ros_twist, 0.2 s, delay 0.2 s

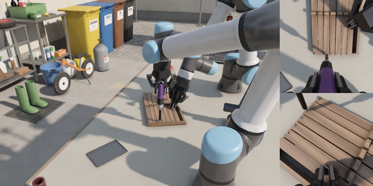R 323 -18 813, 22 38 -90, 87 -50 0, 9. L 351 129 962, 2 -1 -100, -89 -45 -1, 29. Camera 72 1046 1454, 34 -82 -47, -93 -38 -2

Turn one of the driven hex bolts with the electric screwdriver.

right_twist: {linear: {x: 0.000, y: 0.000, z: 0.000}, angular: {x: 0.00, y: 0.00, z: 0.00}}
right_gripper: {position: 0.010}
left_twist: {linear: {x: 0.000, y: 0.000, z: 0.000}, angular: {x: 0.00, y: 0.00, z: 0.00}}
left_gripper: {position: 0.018}
